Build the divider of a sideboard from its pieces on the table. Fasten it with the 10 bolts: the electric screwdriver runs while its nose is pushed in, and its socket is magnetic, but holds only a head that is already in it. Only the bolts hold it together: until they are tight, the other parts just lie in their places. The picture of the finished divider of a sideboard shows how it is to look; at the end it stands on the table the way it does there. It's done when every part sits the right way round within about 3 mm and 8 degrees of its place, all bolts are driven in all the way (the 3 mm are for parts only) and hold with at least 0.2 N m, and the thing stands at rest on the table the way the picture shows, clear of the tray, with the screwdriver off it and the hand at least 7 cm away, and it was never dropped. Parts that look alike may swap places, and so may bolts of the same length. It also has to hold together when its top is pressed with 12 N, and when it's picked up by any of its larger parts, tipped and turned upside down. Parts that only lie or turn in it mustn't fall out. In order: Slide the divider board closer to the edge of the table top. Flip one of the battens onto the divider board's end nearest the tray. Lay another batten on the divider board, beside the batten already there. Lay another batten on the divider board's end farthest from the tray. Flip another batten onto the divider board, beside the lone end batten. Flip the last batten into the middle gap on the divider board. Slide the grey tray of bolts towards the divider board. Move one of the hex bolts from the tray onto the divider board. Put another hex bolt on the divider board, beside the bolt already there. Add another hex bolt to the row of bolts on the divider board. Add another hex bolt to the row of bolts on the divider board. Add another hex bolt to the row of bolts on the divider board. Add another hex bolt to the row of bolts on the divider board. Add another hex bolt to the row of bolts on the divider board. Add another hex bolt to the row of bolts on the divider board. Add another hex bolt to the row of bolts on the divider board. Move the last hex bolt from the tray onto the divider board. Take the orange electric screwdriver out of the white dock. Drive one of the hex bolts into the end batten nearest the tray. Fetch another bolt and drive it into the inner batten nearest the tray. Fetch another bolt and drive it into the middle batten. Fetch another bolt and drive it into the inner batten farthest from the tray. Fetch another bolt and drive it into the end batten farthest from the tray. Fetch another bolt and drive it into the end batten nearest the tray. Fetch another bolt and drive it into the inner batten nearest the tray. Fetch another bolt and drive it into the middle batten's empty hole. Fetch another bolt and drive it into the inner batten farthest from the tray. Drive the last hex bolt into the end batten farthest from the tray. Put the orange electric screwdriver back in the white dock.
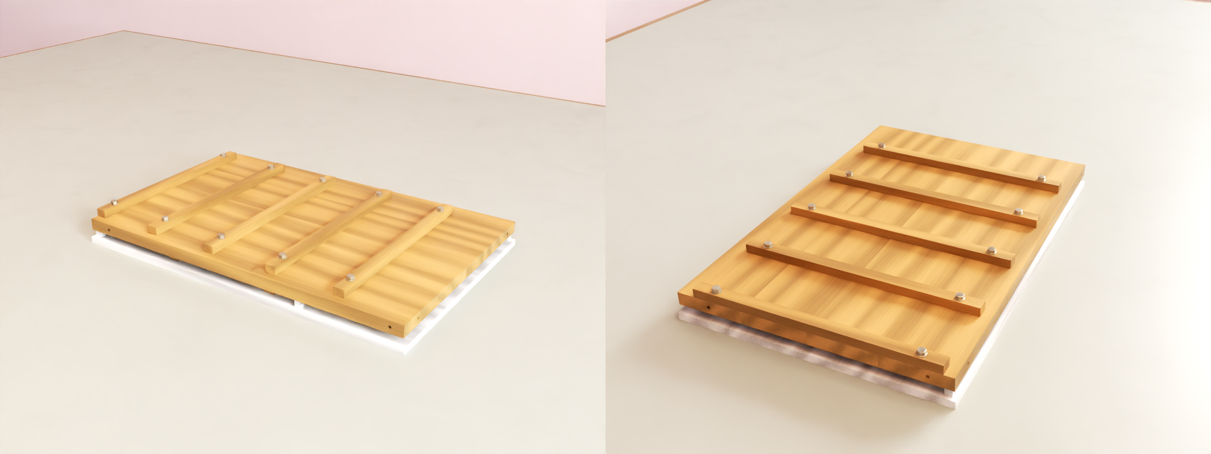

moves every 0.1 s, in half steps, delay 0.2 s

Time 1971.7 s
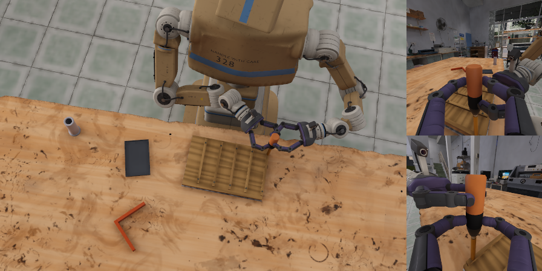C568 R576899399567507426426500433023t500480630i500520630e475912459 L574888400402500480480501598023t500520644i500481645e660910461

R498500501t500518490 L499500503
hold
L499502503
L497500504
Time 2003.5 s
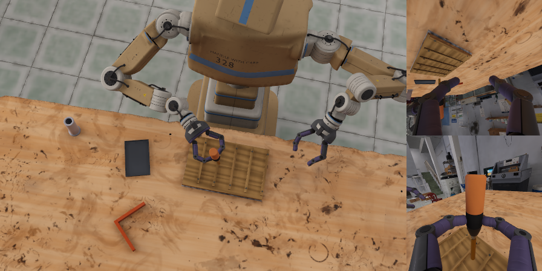C568 R522884382559508420420519443023t500480630i500519630e429890463 L598884383452572450556482419056t500537646i500464646e680847435

R482496500499502503500 L501498497483522475500
R482494500 L502494495483522475500e491478491
R482494500499500503500 L502494495483522475500e493474495
R482494500497502504500 L503494496483520475500
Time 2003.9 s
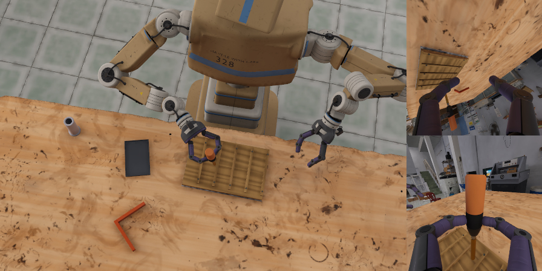C568 R518883381559508419420517443023t500480630i500519630e427887465 L599883381457573448537462415056t500537646i500464646e678843433

R483492497 L503494496483520475500e490478494
R483492497498502501500 L502494495484522477500
R482492500497502504500 L502494495483522475500e492478497
R485492501 L503494496485522474500
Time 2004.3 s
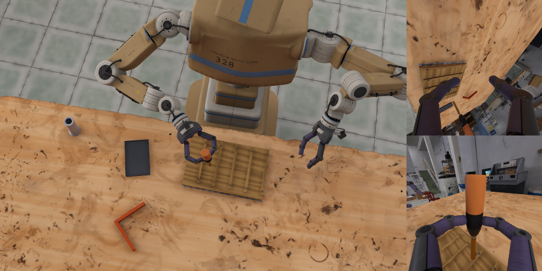C568 R514882380558508419419515444023t500480630i500519630e425885466 L600882379462574445515446417056t500537646i500464646e677838432

R484492499 L503494496485522474500e491478496
R484492499499502503500 L503496496486522476500
R482492500 L504496496485522474500
R482492500496500502500 L504496494485524474500e493484495
